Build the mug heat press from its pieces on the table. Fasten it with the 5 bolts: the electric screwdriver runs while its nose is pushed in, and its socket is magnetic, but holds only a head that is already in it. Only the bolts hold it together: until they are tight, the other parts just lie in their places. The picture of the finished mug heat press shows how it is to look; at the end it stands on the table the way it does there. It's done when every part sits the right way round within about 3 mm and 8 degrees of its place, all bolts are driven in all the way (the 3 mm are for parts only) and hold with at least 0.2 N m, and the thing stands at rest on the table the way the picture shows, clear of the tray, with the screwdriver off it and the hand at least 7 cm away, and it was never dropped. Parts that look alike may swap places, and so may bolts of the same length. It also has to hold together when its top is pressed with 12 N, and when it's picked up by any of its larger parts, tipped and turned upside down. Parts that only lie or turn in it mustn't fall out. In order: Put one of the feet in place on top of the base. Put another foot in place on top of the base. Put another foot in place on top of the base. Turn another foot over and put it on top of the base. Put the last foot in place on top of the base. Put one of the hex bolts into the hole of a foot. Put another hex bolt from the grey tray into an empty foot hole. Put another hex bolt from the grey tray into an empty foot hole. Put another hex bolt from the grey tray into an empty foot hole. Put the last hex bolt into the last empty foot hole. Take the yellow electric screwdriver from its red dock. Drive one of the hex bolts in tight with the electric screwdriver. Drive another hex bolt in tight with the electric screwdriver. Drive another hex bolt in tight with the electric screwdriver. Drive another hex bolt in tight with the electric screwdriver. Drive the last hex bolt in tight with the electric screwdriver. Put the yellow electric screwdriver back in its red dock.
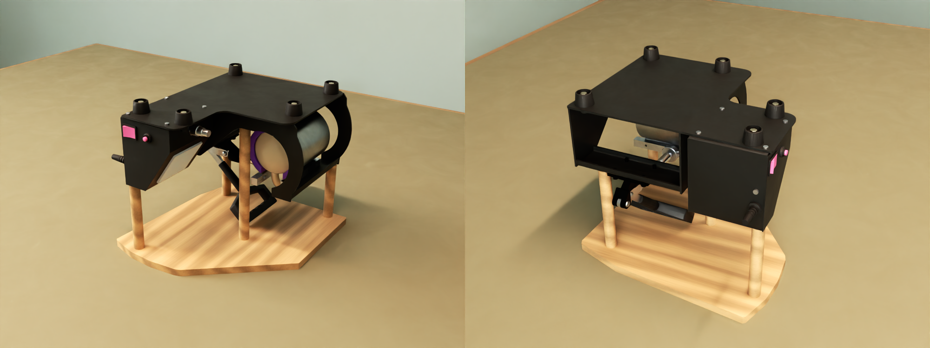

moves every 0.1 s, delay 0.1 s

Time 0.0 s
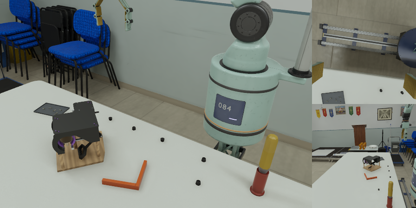C530 R444581583500600500583500444176e518412546

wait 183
R501501497
R504503489
R507506478500501500486
R511510466500503500500
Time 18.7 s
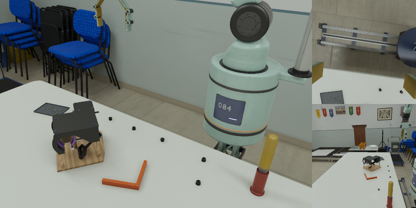C530 R446582579500600500583500444176e519411543

R514512459500506500460
R515514454500510500460
R516514453499512500460
R516514454499513500460
